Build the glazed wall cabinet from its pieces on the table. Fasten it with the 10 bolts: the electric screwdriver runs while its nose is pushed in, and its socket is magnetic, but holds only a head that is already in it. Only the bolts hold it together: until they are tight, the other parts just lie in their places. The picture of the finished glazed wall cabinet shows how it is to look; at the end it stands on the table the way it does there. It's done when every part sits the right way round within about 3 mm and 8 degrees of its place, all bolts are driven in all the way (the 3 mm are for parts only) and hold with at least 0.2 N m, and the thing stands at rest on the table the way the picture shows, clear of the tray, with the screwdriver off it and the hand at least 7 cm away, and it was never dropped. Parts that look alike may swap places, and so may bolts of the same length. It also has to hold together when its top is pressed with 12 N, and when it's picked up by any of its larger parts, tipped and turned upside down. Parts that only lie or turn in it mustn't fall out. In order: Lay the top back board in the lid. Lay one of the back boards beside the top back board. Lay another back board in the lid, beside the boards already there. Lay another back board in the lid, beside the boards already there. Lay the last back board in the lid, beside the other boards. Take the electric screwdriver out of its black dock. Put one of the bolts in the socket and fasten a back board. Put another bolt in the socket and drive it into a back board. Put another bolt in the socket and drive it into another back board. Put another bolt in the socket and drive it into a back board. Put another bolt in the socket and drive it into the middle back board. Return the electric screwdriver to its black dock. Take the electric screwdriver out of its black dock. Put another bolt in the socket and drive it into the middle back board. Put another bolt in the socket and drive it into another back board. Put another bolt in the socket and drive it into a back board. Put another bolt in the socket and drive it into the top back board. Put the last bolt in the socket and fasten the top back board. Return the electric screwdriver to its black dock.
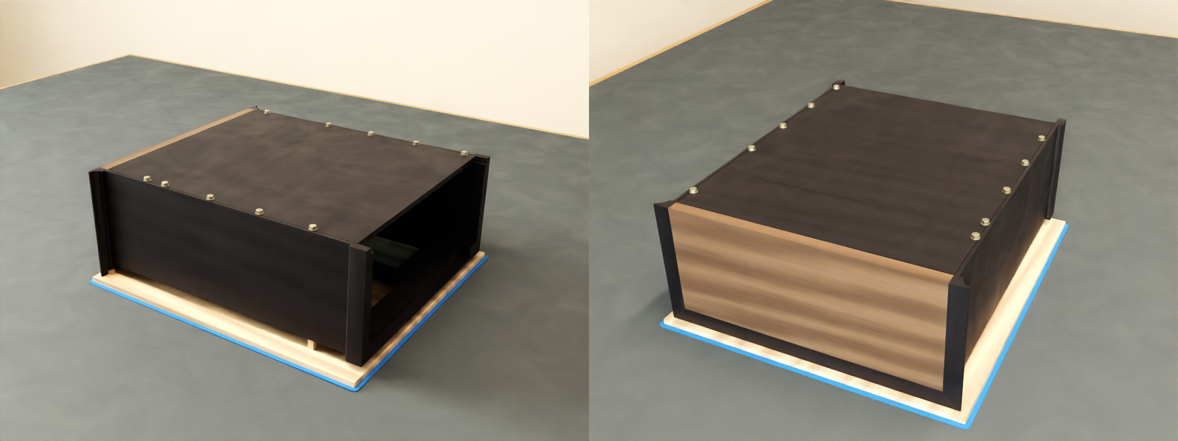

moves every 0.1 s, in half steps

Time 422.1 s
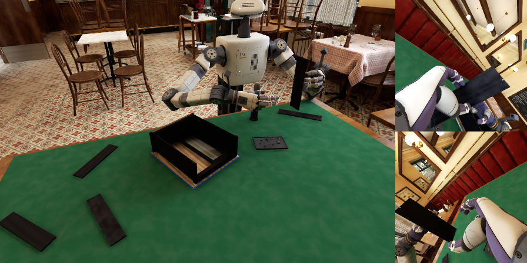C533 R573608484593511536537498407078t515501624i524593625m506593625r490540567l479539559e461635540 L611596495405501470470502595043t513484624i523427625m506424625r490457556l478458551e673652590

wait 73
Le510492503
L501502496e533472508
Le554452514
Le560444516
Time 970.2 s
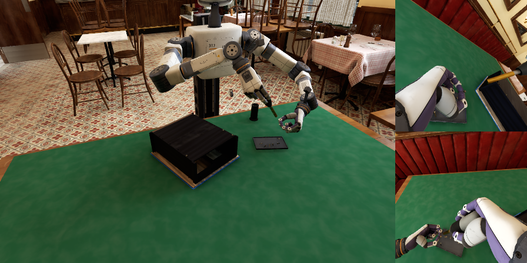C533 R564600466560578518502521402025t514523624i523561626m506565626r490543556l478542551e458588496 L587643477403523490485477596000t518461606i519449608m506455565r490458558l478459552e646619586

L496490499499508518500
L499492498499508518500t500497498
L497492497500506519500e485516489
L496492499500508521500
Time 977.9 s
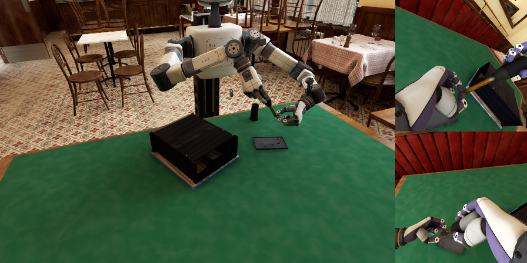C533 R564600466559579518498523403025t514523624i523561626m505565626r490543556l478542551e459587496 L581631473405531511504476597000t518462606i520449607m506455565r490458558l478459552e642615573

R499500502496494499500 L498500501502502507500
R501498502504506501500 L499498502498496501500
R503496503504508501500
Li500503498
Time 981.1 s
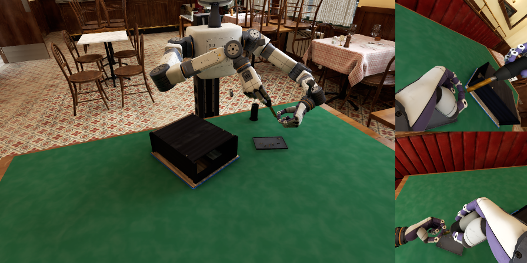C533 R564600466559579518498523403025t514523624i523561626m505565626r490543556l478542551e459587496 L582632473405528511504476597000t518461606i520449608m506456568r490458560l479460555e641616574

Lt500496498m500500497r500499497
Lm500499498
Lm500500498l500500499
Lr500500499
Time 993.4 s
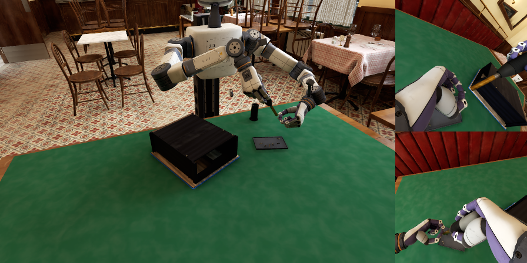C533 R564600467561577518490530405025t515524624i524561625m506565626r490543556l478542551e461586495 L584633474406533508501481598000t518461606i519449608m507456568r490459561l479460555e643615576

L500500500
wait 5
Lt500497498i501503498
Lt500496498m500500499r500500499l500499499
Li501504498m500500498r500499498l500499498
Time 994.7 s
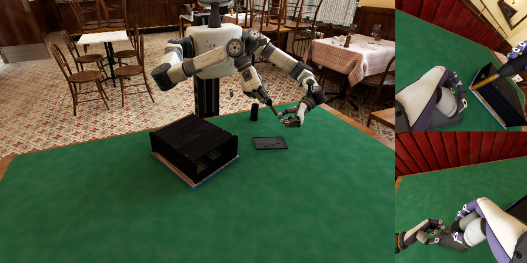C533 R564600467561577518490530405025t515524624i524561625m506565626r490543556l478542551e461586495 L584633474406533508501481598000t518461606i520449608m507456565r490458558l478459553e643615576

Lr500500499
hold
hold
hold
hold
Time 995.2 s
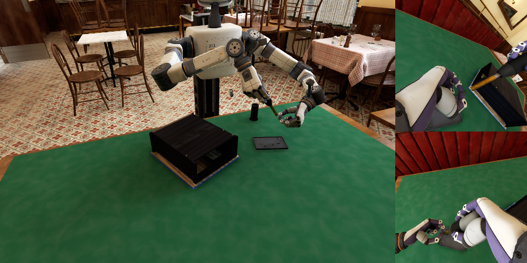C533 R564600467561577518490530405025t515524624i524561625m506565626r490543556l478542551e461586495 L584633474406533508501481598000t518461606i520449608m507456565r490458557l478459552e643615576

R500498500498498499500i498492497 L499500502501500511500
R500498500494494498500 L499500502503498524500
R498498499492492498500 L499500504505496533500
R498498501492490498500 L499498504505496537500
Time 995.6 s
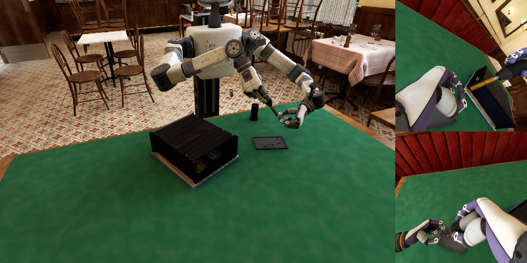C533 R564600467561577517494526404025t515524624i523561625m506565626r490543556l478542551e460587496 L584633474402517506503479598000t518461606i520449608m507456565r490458557l478459552e642619577

R498498501492490500500 L497500503505496537500
R499498502494490500500 L495502503505496537500e477534508
R500498500494492498500t502525492 L498502501505496533500
R500498500496494499500 L499500502502496528500
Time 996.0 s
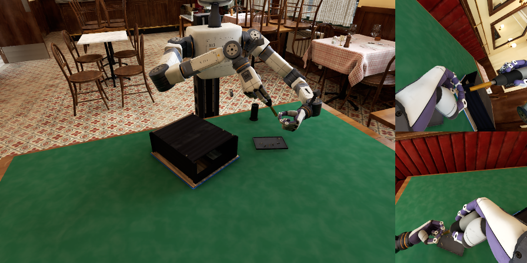C533 R564600467561578518501522402025t515524624i523561625m506565626r490543556l478542551e458587496 L583632474400493504506476597000t518461606i520449608m507456565r490458557l478459552e637626578

L499500502501498517500
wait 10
Ri499492498
hold
hold
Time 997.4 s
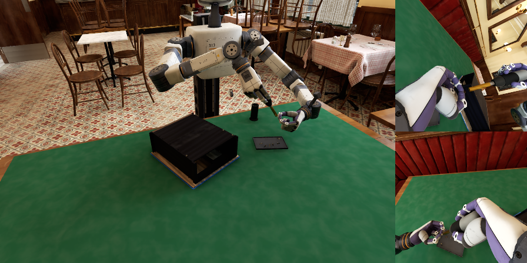C533 R564600467560578518502521402025t515524624i524561626m506565626r490543556l478542551e458587496 L583632475401487504507477597000t518461606i520449608m507456565r490458557l478459552e635629579

hold
hold
hold
Lt501496498
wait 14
Rt501525492
hold
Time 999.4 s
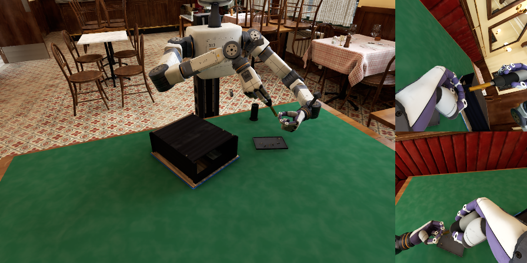C533 R564600467560578518502521402025t514524624i524561626m506565626r490543556l478542551e458587496 L583632475401487504507477597000t518461606i520449608m507456565r490458557l478459552e635629579

hold
Ri498492497
R500498500498498499500t502525492 L498498499503498505500
L494498498506496514500
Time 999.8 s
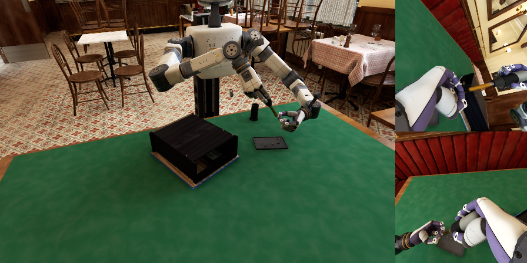C533 R564600467561578518502521402025t514524624i523561625m506565626r490543556l478542551e458588496 L583632474401485503506476597000t518461606i520449608m507456565r490458557l478459552e635629579

R499500502498496499500 L490496497506496521500
R499498502498496499500 L490496497508494523500e477530506
L493496496505496516500
L494498498503498509500
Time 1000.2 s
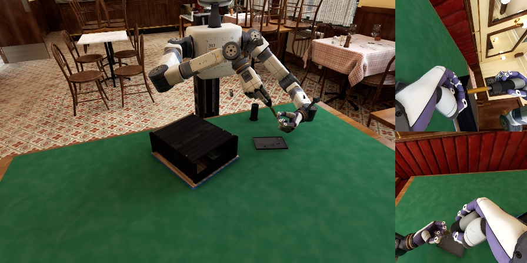C533 R564600467560578518504520402025t514524624i523561625m506565626r490543556l478542551e457588496 L581631473404473499507472596000t518461606i520449608m507456565r490458557l478459552e632633580

L496494499
L496496501
L496498501
L496498499
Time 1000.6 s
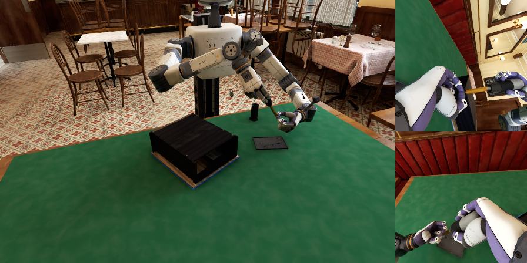C533 R564600467560578518504520402025t514524624i523561625m506565626r490543556l478542551e457588496 L581630473404472499507472596000t518461606i520449608m507456565r490458557l478459552e631634580

L496498501
Rt503525492
L498500501501500498500
L500500500500500494500
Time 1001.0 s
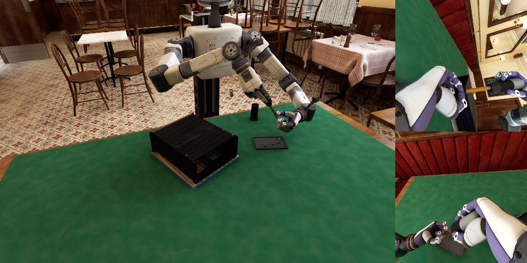C533 R564600467560578518504520402025t514524624i523561625m506565626r490543556l478542551e457588496 L580630473404472499507472596000t518461606i520449608m507456565r490458557l478459552e631634580

L500498500498502485500
L502496501499506477500
L502496501498508472500
L502496501497508468500
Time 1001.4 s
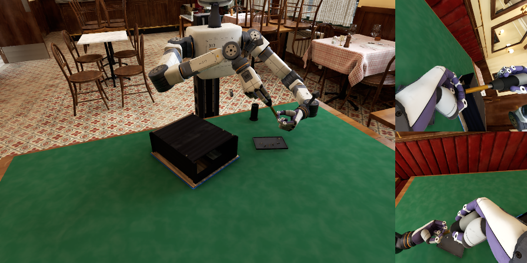C533 R564600467560578518504520402025t514524624i523561625m506565626r490543556l478542551e457588496 L580630473401488503506472596000t518461606i520449608m507456565r490458557l478459552e635629579

L500496500498508466500
L502494499498508466500
L502494499498508466500
L504494499497508468500
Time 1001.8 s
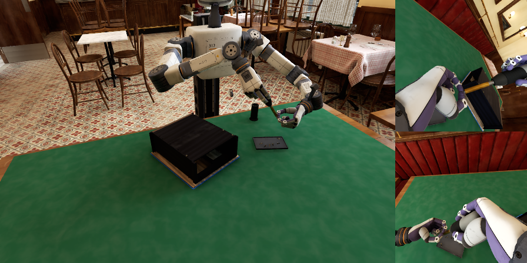C533 R564600467560578518504520402025t514524624i523561625m506565626r490543556l478542551e457588496 L581630473401512508505472596000t518461606i520449608m507456565r490458557l478459552e639621576

R498498499506508502500m500483492 L504494501496502472500
R498498499513522504500 L504496501493494475500
R498498499508514502500t502525492i499492498 L502496501495496484500
R499498502494492498500m498484493 L500498500503506497500
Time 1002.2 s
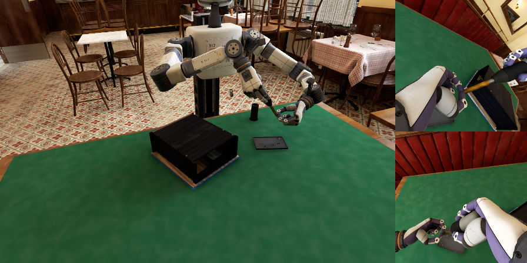C533 R564600467561578517496524403025t514523624i524561626m508565626r490543556l478542551e459587496 L582630473404526507500475597000t518461606i520449608m507456565r490458557l478459552e643616576

R498498499483472495500 L498500499508514507500
R498498499477466493500 L496502499511516512500
L498500499508508509500
R499498502500502500500 L500500500501498504500
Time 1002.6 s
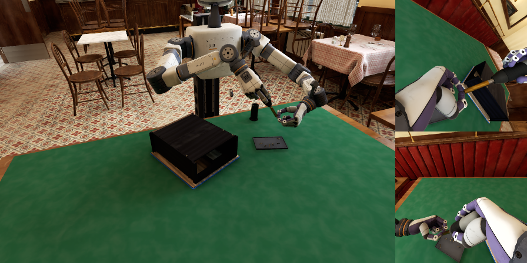C533 R564600466560577519513514402025t514523624i524561626m506565626r490543556l478542551e455590497 L581630473403520515509469595000t518461606i520449608m507456565r490458557l478459552e640617572

R501498502508514502500 L499498502496492501500
hold
hold
hold
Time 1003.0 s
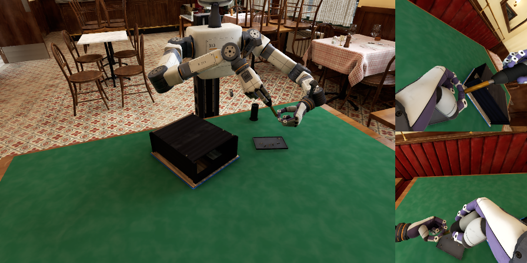C533 R564600467561577518508517402025t514523624i524561626m506565626r490543556l478542551e456589496 L581630473403520512506471596000t518461606i520449608m507456565r490458557l478459552e641617573

hold
hold
hold
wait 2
L500500500t501497498
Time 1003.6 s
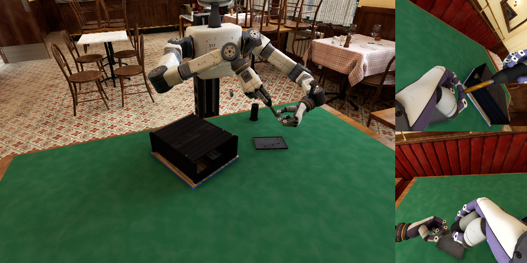C533 R564600467561577518508517402025t514523624i524561626m506565626r490543556l478542551e456589496 L581630473403520512506471596000t518461606i520449608m507456565r490458557l478459552e641617573

L502502501m500500501r500500501
L504504501t500498499i500503498l501501501
L504506501m500500502r500501502
L504506501l501501502
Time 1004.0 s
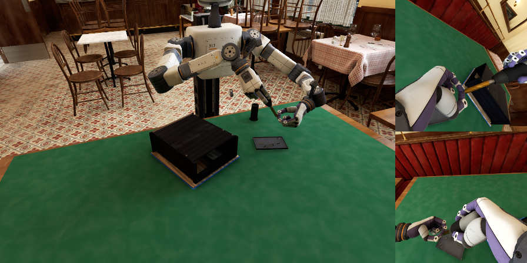C533 R564600467561577518508517402025t514523624i524561626m506565626r490543556l478542551e456589496 L582631473403520512506471596000t518461606i519449608m507456566r490458559l479459553e641618573

Lm500500502
Lr500500501
Ll500500501
Lm500500501r500500501
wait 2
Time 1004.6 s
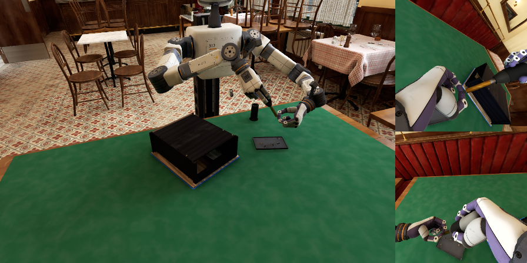C533 R564600467561577518508517402025t514523624i524561626m506565626r490543556l478542551e456589496 L582631473403520512506471596000t518461606i519449608m507456568r490459561l479460555e640618573

Lm500500501
hold
hold
hold
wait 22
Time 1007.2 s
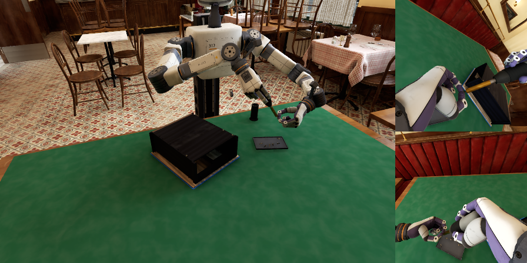C533 R564600467561577518508517402025t514523624i524561626m506565626r490543556l478542551e456589496 L582631473403520512506471596000t518461606i519449608m507456569r490459561l479460555e640618573

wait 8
Lt499498499
hold
Rt503525492
Lt500498499
hold
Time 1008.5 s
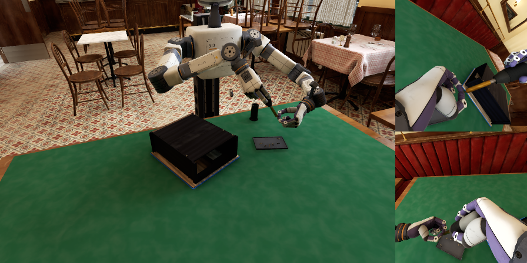C533 R564600467561577518508517402025t515523624i524561626m506565626r490543556l478542551e456589496 L582631473403520512506471596000t517461606i519449608m507456569r490459561l479460555e640618573

hold
Rt502525492
hold
hold
hold
hold
hold
hold
hold
hold
hold
hold
hold
hold
hold
hold
hold
hold
hold
hold
Li500502499
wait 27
Rt501525492
hold
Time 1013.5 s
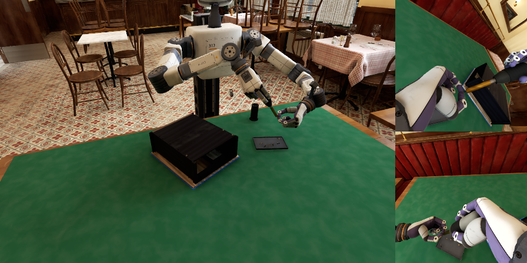C533 R564600467561577518508517402025t515523624i524561626m506565626r490543556l478542551e456589496 L582631473403520512506471596000t517461606i519449608m507456569r490459561l479460555e640618573

hold
hold
hold
Rt502525492
hold
hold
hold
hold
hold
hold
hold
hold
Lt501498499
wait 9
Rt503525492
Ri498492497
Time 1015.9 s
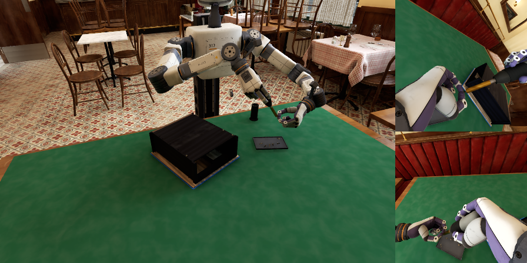C533 R564600467561577518508517402025t514523624i524561626m506565626r490543556l478542551e456589496 L582631473403520512506471596000t518461606i519449608m507456569r490459561l479460555e640618573

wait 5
Rt502525492
hold
hold
hold
hold
Lt500499499i500501499
Lt500499500i500501500
Lt500502500i500498500
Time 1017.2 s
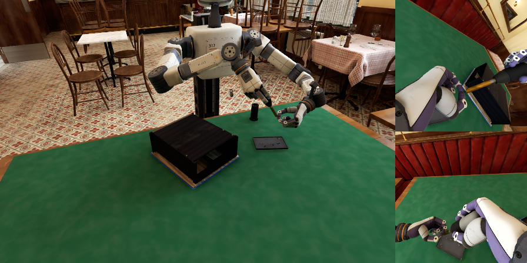C533 R564600467561577518508517402025t514523624i523561626m506565626r490543556l478542551e456589496 L582631473403520512506471596000t518461606i519449608m507456569r490459561l479460555e640618573

Lt500505500i499496500
Li499495500
Lt500502500i499494500m500500502r500500502l500500502
Lm500501503r500501503l500501503
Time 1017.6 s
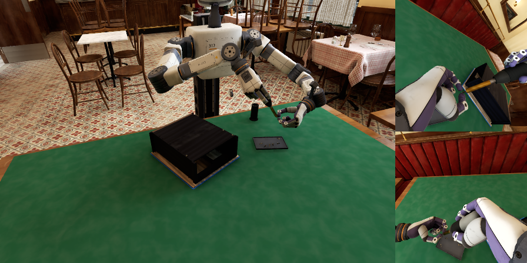C533 R564600467561577518507517402025t514523624i523561626m506565626r490543556l478542551e456589496 L582631473403520512506471596001t518465606i518443608m507456570r490459562l479460556e640618573

Lt500499500m500501503
R494492498502500501500 L504506501499500498500m499500502r500501503l500501502
R485482495 L511520504500500494500m499500502l500500502
R466476488499500504500 L517528507498498487500r500500502
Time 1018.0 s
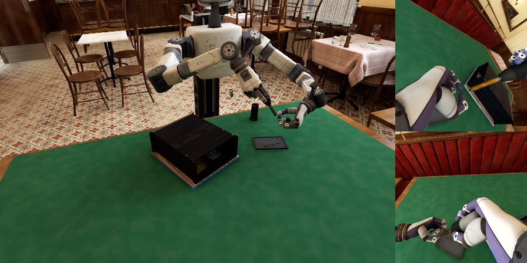C533 R563598466560578519507518402025t514523624i523561626m506565626r490543556l478542551e456589496 L583634474403523512505471596001t518465606i518441608m506457573r490460565l479461559e641618574

R445480481497500510500e463478503 L515528507497496476500m500500502
R427486473496500513500 L511522505495494467500e522472509
R412488465495498517500 L506518502495494463500
R403486460494498519500 L506518502495494461500
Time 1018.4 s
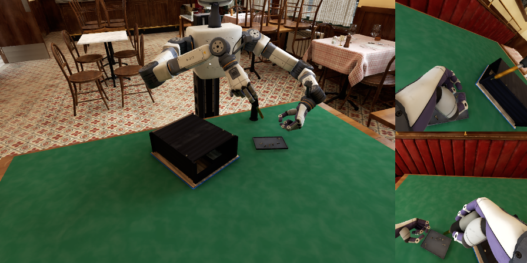C533 R547596460552584516506515401025t514523624i523561626m506565626r490543556l478542551e447584498 L586639474410544507495474597001t518465606i518441608m506457574r490460566l479461560e644614576

R400488459494500519500 L505522504495494461500
R400488459494500519500 L507522504497494461500
R400490459494500519500 L507520504497494461500
R400488459494498521500 L507520504497494461500
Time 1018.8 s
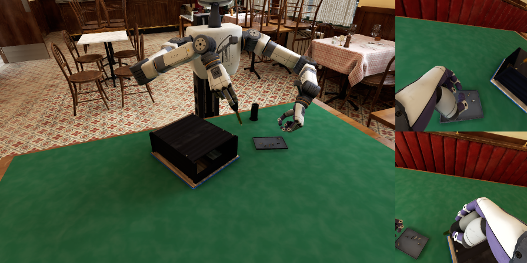C533 R527594451541590513505512401025t514523624i523561626m506565626r490543556l478542551e437582501 L588644475425566502485479597001t518465606i518441608m506457574r490460566l479461560e647608576

R399486461494498519500i499492498e454480520 L505520504497496461500
R397486462494500519500 L505522504497496461500e505476491
R397488462494500519500 L506522502497494461500
R398492463494500521500t501525492i499492497 L506520500497494461500
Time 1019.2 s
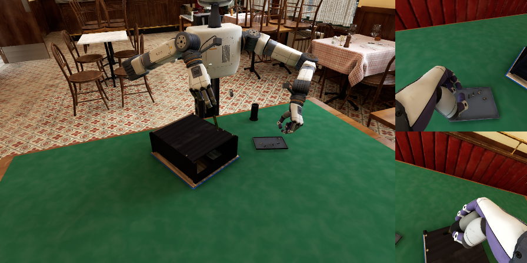C533 R506592443528595509504508400025t514523624i524561626m506565626r490543556l478542551e428578505 L590649475445583499476486596001t518465606i518441608m506457574r490460566l479461560e648603575

R402496459494500521500 L504524501499494462500
R402498458494500521500 L504522501499494462500
R402502459494498519500 L504524501499494462500
R407508468494498519500 L506524502499494462500
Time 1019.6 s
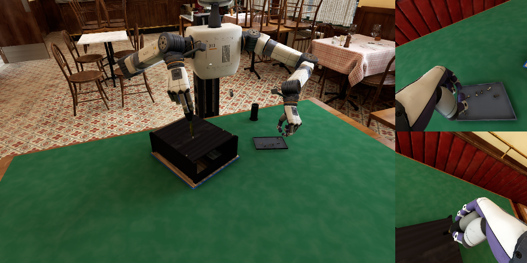C533 R486593435515599505504505400025t514524624i524561625m506565626r490543556l478542551e422577509 L592655475468595496470494595001t518465606i518441608m506457574r490460566l479461560e646603571

R418514473495500517500 L504530501499494462500
R439522479494500513500 L503534503499496468500
R468528488e484504512 L501538502499498483500
R491526495499500504500 L503534503
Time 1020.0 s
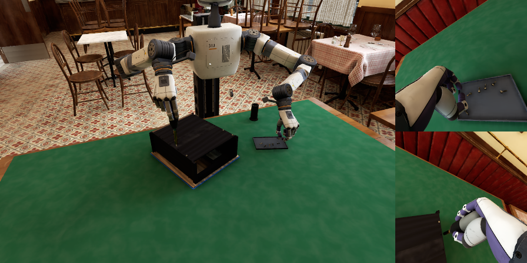C533 R475597431508600503504502400025t514524624i524561625m506565626r490543556l478542551e417578512 L593661475485599495467500594001t518465606i518441608m506457574r490460566l479461560e643605567

R500512500 L501520502
L501506502500500500500
L500500500
hold
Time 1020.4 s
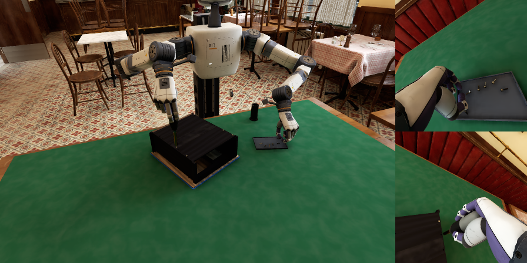C533 R475599431507600503504502400025t514524624i524561625m506565626r490543556l478542551e417578512 L593663475486599495467500594001t518465606i518441608m506457574r490460566l479461560e643606567

hold
hold
Rt502525493
hold
hold
Rt502525492
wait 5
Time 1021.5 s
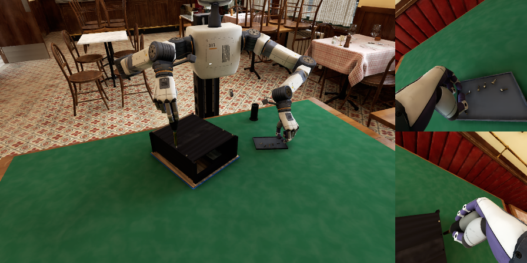C533 R475599431507600503504502400025t514524624i524561625m506565626r490543556l478542551e417578512 L593663475486599495467500594001t518465606i518441608m506457574r490460566l479461560e643606567

hold
hold
hold
hold
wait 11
